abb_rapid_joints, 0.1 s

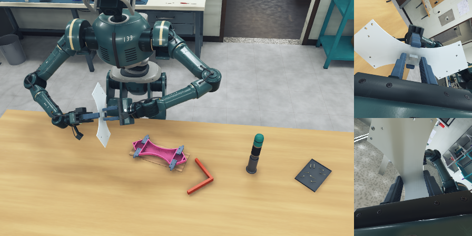R joints 47 43 -67 97 -5 45 22, 439 -13 238, 0 97 26, -71 18 -68, 46. L joints 72 50 -82 106 -35 37 -28, 438 14 244, -1 -97 -26, -71 -17 68, 31. Torso joints 363. Base. Camera 1276 463 1123, -69 -12 -72, -13 99 -4
T_ROB_R: MoveAbsJ [46.6,43.0,-66.9,96.9,-4.8,45.2,22.3], vmax, fine, tool0;
T_ROB_R: g_MoveTo 46.2;
T_ROB_L: MoveAbsJ [72.3,49.6,-81.9,106.1,-35.1,36.8,-28.2], vmax, fine, tool0;
T_ROB_L: g_MoveTo 30.8;
Set_torso [362.9];
Set_base [0.0,0.0,0.0];

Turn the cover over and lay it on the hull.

T_ROB_R: g_MoveTo 41.4;
T_ROB_L: MoveAbsJ [72.4,48.8,-82.3,106.1,-35.7,35.8,-27.7], vmax, fine, tool0;
T_ROB_L: g_MoveTo 28.0;
Set_base [0.0,0.1,0.0];
